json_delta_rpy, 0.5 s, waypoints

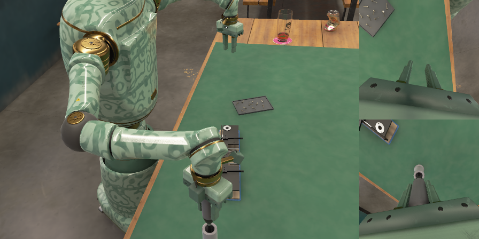R 490 -535 169, 0 0 -100, 87 -50 0, 33. L 403 327 162, 0 0 -100, -87 50 0, 33. Base. Camera 616 -1026 856, -26 74 -62, 96 27 -9

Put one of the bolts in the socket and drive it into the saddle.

{"right": {"position": {"x": -1.2, "y": 10.1, "z": 71.3}, "rotation": {"roll": 0.1, "pitch": 0.1, "yaw": -0.1}, "grip": 0.01}, "left": {"position": {"x": -0.1, "y": 0.1, "z": -0.1}}}
